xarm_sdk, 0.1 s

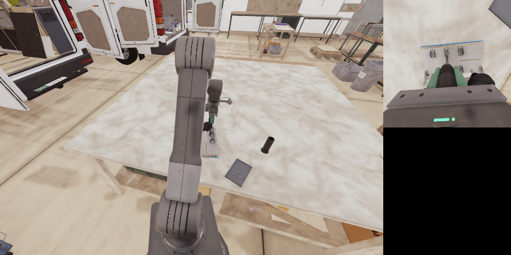R 574 -221 158, 0 0 -100, -98 18 0, 32. Base. Camera -86 -12 736, 73 -10 -68, -13 -99 0
arm.set_servo_cartesian([574.4, -220.9, 158.1, 179.8, 0.2, -100.2])
arm.set_gripper_position(250)
base.move(0.0, 0.0, 0.0)

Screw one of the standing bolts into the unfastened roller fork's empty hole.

arm.set_servo_cartesian([574.5, -220.3, 154.3, 179.9, 0.4, -100.3])
arm.set_gripper_position(0)
base.move(0.1, 0.2, 0.0)
